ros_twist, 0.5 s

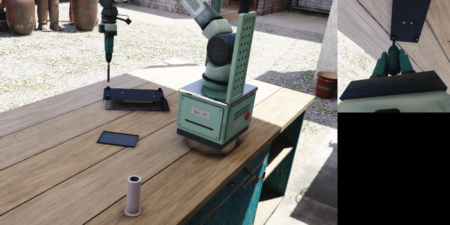R 596 -31 1013, 0 0 -100, -85 53 0, 30. Camera -594 1245 1478, 50 -77 -40, -82 -57 8

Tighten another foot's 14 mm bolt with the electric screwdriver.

twist: {linear: {x: 0.001, y: 0.001, z: -0.034}, angular: {x: 0.00, y: 0.00, z: 0.00}}
gripper: {position: 0.000}
